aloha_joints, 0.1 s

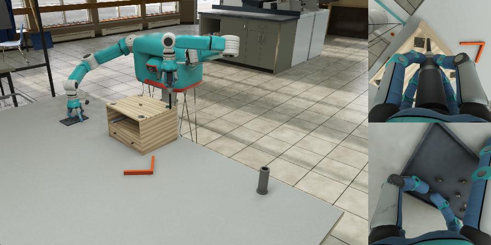R joints 54 49 -62 77 -107 77 -134, 515 -322 762, 0 0 -100, 98 -17 0, 8, tips 0 -11 111, 91 0 113, 0 11 111, -93 0 111. L joints 95 93 -72 122 -68 95 138, 357 351 1087, 1 2 -100, 5 100 2, 22, tips 0 16 122, 17 0 122, 0 -20 122, -19 0 122. Torso joints 431. Base. Camera 1450 1383 1588, -68 -59 -43, -65 76 0
[1.651, 1.616, -1.257, 2.129, -1.187, 1.651, 2.409, 0.18, 0.000, 0.016, 0.122, 0.017, 0.000, 0.122, 0.000, -0.020, 0.122, -0.019, 0.000, 0.122, 0.948, 0.863, -1.088, 1.335, -1.869, 1.350, -2.344, 0.07, 0.000, -0.011, 0.111, 0.091, 0.000, 0.113, 0.000, 0.011, 0.111, -0.093, 0.000, 0.111, 0.431, 0.000, 0.000, 0.000]

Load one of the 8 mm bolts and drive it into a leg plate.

[1.640, 1.618, -1.263, 2.136, -1.197, 1.639, 2.409, 0.06, -0.001, -0.008, 0.106, -0.017, 0.008, 0.096, -0.004, 0.010, 0.102, 0.018, 0.007, 0.093, 0.945, 0.859, -1.091, 1.330, -1.871, 1.346, -2.345, 0.07, 0.000, -0.011, 0.111, 0.095, 0.000, 0.110, 0.000, 0.010, 0.111, -0.096, 0.000, 0.108, 0.430, 0.000, 0.000, 0.000]
